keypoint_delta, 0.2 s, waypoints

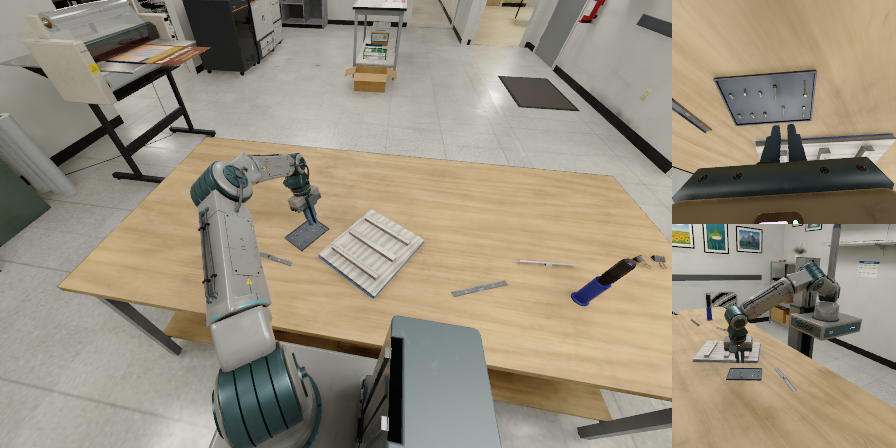R -86 720 693, 25 94 -23, 66 1 76, 10. Base. Head -80 47. Camera 785, 0 73 68, 100 0 0

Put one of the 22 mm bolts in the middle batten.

R500506502497499495503499502 B500500500
